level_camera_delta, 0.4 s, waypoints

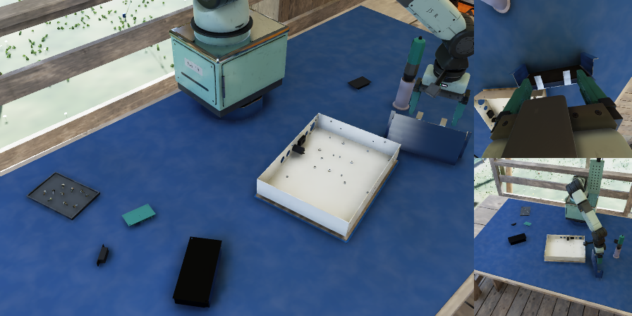R 490 705 932, 5 100 8, 88 -1 -47, 92. Camera 830, 0 68 74, 100 0 0

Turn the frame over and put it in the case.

R497501497546500476500
